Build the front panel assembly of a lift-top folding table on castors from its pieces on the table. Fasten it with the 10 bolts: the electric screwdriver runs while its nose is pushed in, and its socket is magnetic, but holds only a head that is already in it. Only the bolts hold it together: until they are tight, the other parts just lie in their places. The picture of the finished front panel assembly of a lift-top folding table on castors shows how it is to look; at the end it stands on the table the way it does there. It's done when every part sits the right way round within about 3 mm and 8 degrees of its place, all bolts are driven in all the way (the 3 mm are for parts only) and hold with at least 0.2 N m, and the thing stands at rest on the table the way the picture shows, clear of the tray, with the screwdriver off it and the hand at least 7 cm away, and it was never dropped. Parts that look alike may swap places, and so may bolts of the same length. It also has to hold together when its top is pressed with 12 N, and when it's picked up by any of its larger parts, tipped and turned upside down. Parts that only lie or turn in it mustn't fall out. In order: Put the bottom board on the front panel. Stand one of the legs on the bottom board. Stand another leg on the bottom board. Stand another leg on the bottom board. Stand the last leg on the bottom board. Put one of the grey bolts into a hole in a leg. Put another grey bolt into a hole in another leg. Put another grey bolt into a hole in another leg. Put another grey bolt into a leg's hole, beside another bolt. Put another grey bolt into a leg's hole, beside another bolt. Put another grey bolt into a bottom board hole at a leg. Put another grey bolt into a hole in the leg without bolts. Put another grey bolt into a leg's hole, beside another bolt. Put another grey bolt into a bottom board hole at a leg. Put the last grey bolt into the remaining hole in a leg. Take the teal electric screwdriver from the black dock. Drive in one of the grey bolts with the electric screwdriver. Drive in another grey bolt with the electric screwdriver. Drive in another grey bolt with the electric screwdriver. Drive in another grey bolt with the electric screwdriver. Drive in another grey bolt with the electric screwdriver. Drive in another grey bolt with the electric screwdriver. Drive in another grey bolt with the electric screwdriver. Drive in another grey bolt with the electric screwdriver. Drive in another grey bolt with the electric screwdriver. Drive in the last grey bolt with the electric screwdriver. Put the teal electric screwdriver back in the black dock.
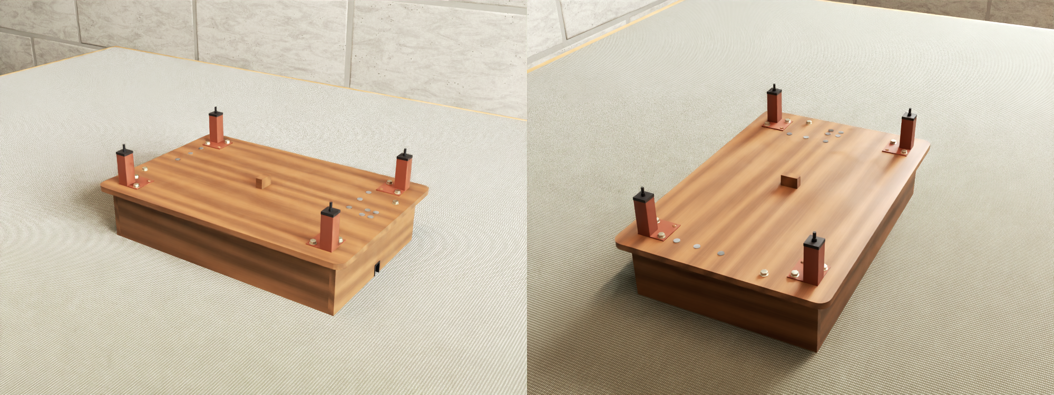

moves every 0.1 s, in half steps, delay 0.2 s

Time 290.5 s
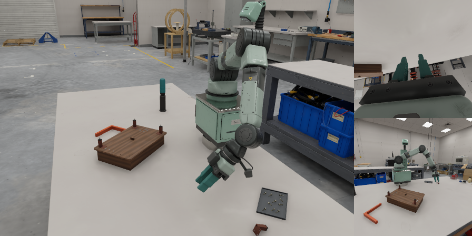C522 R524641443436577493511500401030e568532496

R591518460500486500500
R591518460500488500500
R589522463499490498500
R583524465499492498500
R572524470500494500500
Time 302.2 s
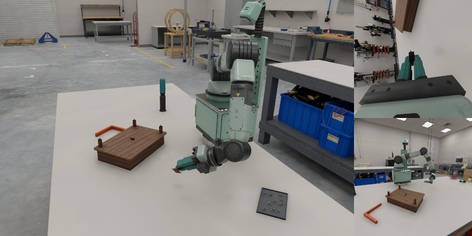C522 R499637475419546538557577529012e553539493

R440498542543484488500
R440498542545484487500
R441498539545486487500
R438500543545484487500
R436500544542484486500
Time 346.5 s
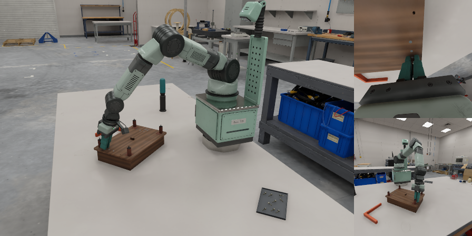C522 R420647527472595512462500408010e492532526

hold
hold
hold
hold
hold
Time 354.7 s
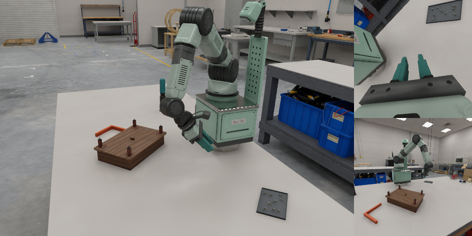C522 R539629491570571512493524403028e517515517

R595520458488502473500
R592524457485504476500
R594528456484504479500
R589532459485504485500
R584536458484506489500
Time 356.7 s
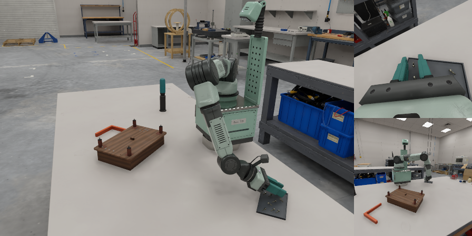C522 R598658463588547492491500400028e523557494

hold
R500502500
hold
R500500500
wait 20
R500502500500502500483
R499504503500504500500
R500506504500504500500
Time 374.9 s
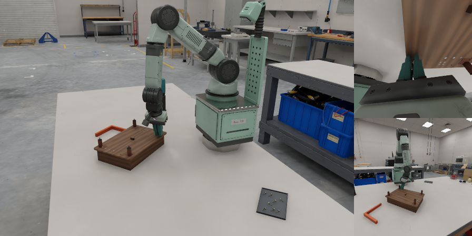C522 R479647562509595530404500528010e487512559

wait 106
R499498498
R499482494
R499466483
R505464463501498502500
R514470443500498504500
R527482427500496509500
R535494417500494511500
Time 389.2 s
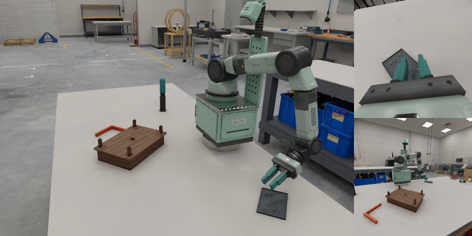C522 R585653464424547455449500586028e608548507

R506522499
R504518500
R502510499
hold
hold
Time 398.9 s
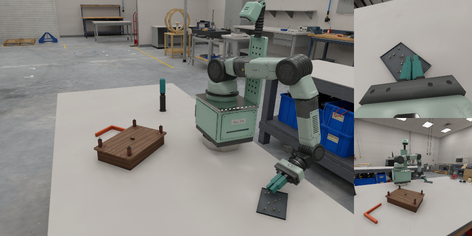C522 R585656465423547456450500587006e607551505

R431444517513506505500
R419442520522510506500
R415444525528512505500
R414450527535512504500
R414456527541514504500
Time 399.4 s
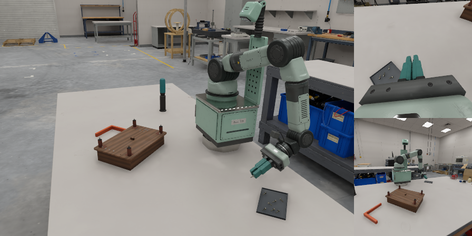C522 R566641470419550470456483588006e594534504

R414462527546516499500
R416466528546514495500
R414470534548514490500
R415474535546512486500
R413478536545512482500
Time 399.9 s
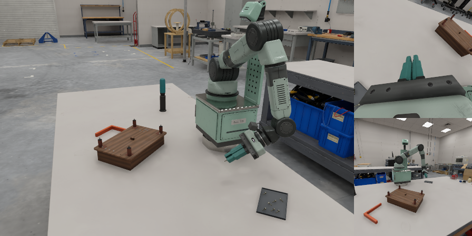C522 R542631478419559503466448579006e571521503

R410480540543510479500
R411482541539510474500
R412488543534508472500
R415492546530506469500
R416492552527506468500
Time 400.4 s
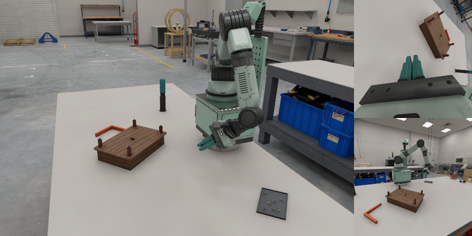C522 R518626489435568534459430559006e545514507

R418494556522504466500
R418498558519502463500
R422498561514502463500
R427500563511502465500
R427502567506500464500
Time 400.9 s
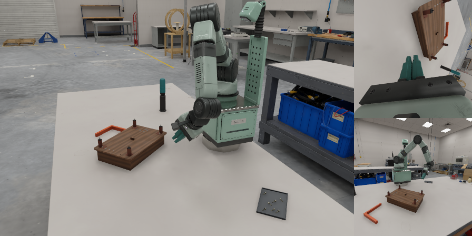C522 R496624505461576551438437547006e521510518

R428502569504498465500
R431504567501498467500
R431506572497498469500
R436508574493496470500
R437510576490496472500
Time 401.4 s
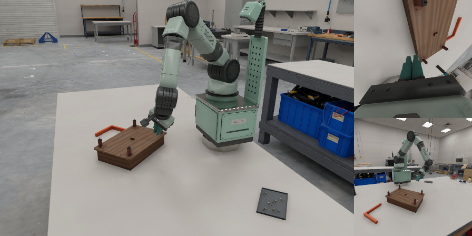C522 R476625524486584553420459545006e502509536

R436510578488494473500
R441510579487494475500
R443510580485494480500
R444512582485492485500
R445514583485492487500
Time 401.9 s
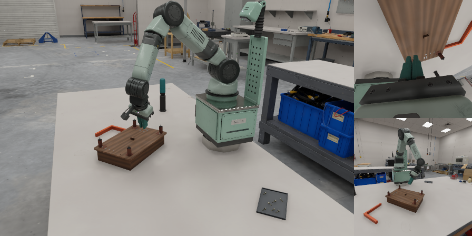C522 R460628545505591542411485544006e489510558

R447516583487494490500
R450518581489496494500
R455520577491496495500
R463522569494496496500
R470524561
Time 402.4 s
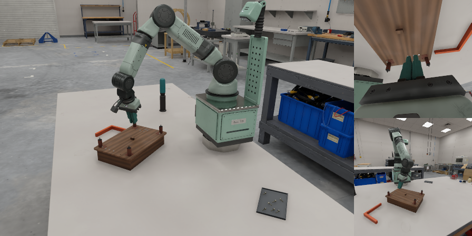C522 R446633567512594531408498540006e483515578

R479526546498498501500
R488528536
R495526524e489516505
R499526513500500500500
R501526508
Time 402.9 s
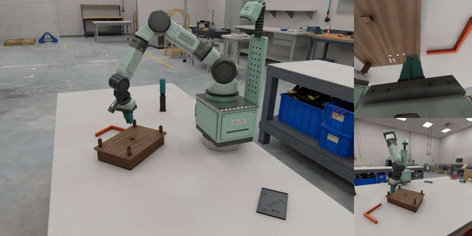C522 R441640579512595530408499538006e479520585

R501522508
R502514505
R501506502
R500502500
hold
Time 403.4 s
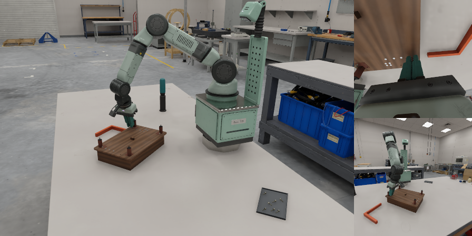C522 R442645581512595530408499539006e477523585

hold
hold
R500500500499500498500
hold
hold
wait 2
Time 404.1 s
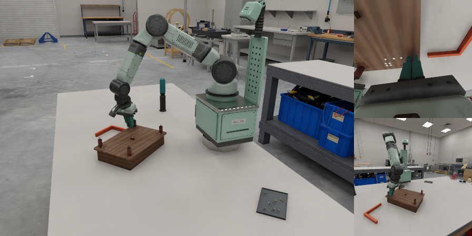C522 R442645581513595529408500538006e477523585

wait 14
R503502503
R504504505
R503504503
R500504500
R500506500
R500506500
R500506500
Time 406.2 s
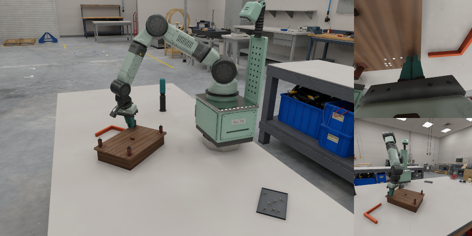C522 R442646581513595529408500539006e477524585

R499508498
R500500500
hold
hold
hold
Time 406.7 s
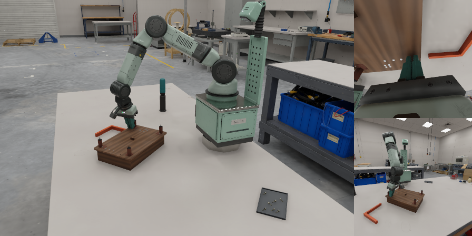C522 R442646581512595529408500538006e477524585

hold
hold
hold
hold
hold
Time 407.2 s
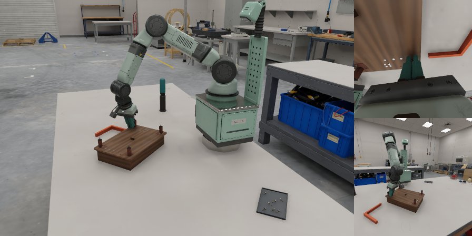C522 R442646581513595529408500538006e477524585

hold
hold
hold
hold
hold
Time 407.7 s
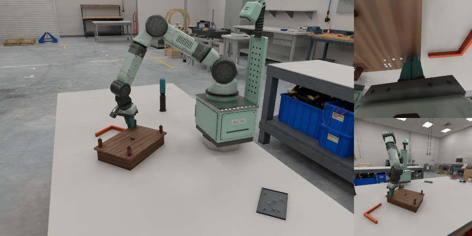C522 R442646581513595529408500538006e477524585

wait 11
R500498500
R500496500
hold
hold
R499500498
R499502498
R500504500
R500506500
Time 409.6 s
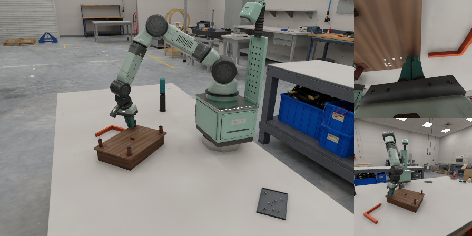C522 R442646581513595529408500539006e477524585

R500508500
R500506500
R500504500
hold
hold
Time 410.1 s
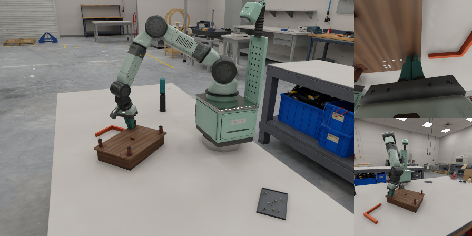C522 R442647581513595529408500538006e476525585

hold
Re498506521
hold
R500500500500500500514
R500500500500500500504
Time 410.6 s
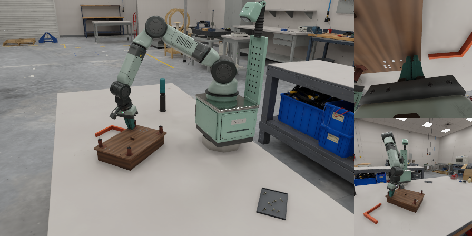C522 R442648581513595529408500539006e476526588

hold
hold
hold
hold
hold
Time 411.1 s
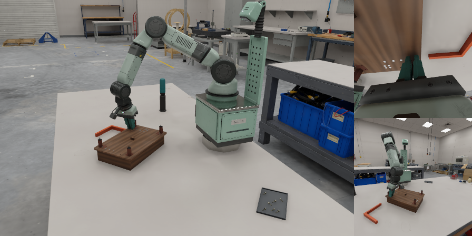C522 R442648581513595529408500539010e476526588

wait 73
R498488496
R498470490
R505462476
R517466455503502501500
R529478437503504503500
R539488424506504504500
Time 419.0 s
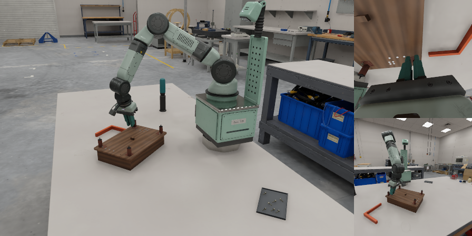C522 R443641576512595530408500539010e479521585

R545496419507508506500
R552502414508510508500
R554504415512514512500
R554504415514516516500
R554502419513514519500
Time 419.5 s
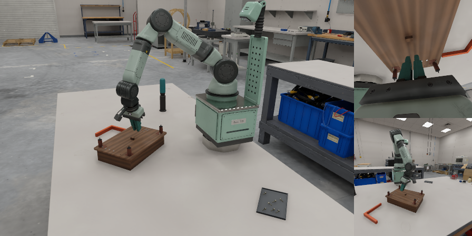C522 R456640553508593536412490546010e482517566

R556502418512514523500
R556502418511514526500
R556502423510514528500
R559502421507512530518
R558502424503510531500
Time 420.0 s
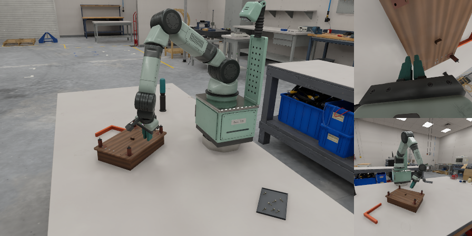C522 R471640531493588546424465555010e492517540

R560502423502510534500
R562502422498508536500
R565500423495508537500
R564500428490506537500
R568502426487504539500
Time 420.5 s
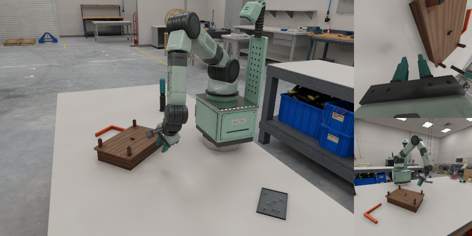C522 R488640511470582548444444561028e510519518

R568502431484504538500
R569502433479502536500
R574502430474498535500
R576504434470498535500
R579506432464498533500e614520471
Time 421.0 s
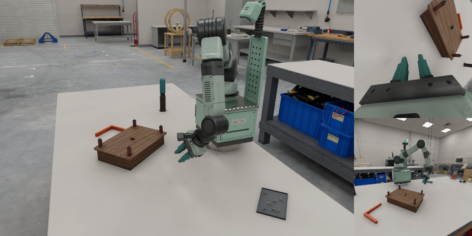C522 R507641491443574535466440572028e536523503

R578506435460496529500
R580506438459492525500
R581506440457490521500
R577508442455490518500
R582510442456486515500
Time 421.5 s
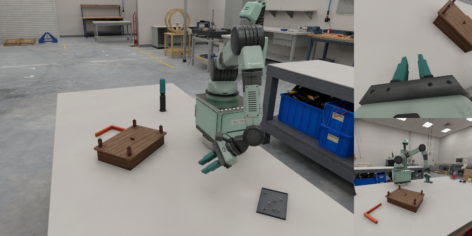C522 R528642474423564506475462589028e565528498

R581510445459480511500
R587514444462476508500
R589518445469474503500
R588520448477476502500
R581520451484480503500
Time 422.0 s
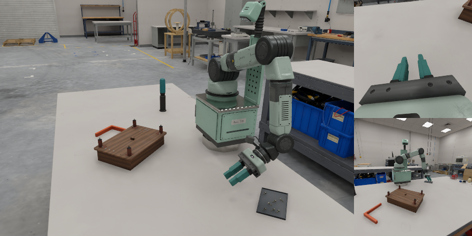C522 R551646458421553469460494592028e589538500

R574522459491484504500
R564522467496488502500
R554522474498492501500
R541518480498494501500
R528518485
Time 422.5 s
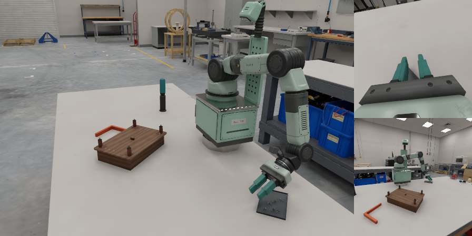C522 R571652447425548455449500586028e599549501

R521520488
R515520494
R507520497
R502516499
hold
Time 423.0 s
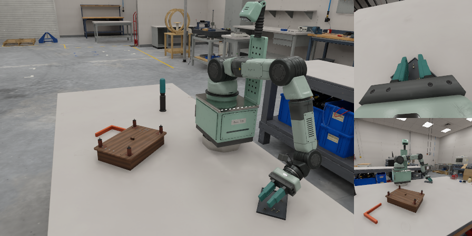C522 R576657445425547454447500585028e601555500

hold
hold
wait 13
R502500499500500500483
R504504498
R504506498
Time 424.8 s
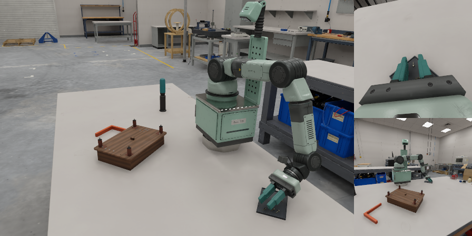C522 R576658445425547454447500585028e601556500

R502508499
R502510499
R500510500
R500506500
R500504500
